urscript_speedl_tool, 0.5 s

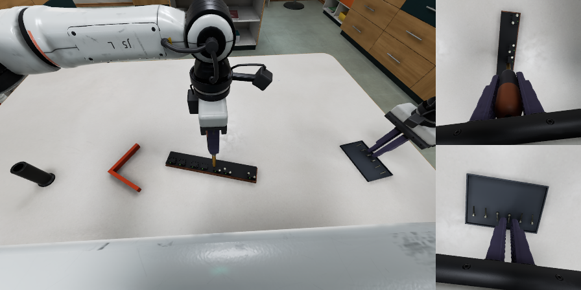R 553 493 303, 0 100 0, -24 0 97, 9. L -11 354 245, 0 100 0, 5 0 -100, 32. Base. Camera 522, 0 83 56, 100 0 0

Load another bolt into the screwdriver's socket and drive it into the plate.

speedl(in_tool([-0.001, -0.001, 0.027, 0.00, 0.00, 0.00]), a=5) # right
rq_move(236) # right
speedl(in_tool([0.000, 0.000, 0.000, 0.00, 0.00, 0.00]), a=5) # left
rq_move(211) # left
set_base([0.000, 0.000, 0.000])
